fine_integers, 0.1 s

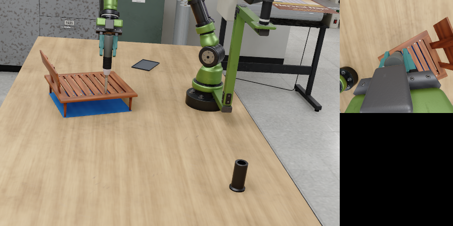R 419 130 239, 2 45 -89, 100 0 2, 36. Camera 432 1802 748, -14 -90 -40, -99 11 10
41883,13033,23856,-19677,-19670,-4856,3616

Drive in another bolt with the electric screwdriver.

41617,12986,23660,-19699,-19664,-4663,2663
